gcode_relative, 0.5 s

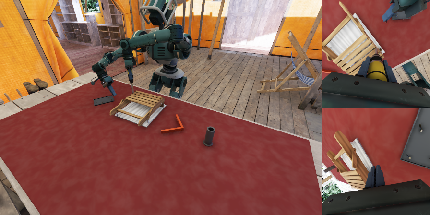R 534 -80 84, 0 55 -84, -17 -83 -54, 2. L 441 23 210, 1 0 -100, -71 -71 0, 34. Base. Camera 1087 734 598, -67 -48 -57, -57 82 -2

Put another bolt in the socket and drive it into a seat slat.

T1 G91 G1 X-6.9 Y47.3 Z19.1 A8.9 B28.2 C-26.6 S4.0
T2 G91 G1 X0.0 Y0.0 Z0.0 A0.0 B0.0 C0.0 S0.0
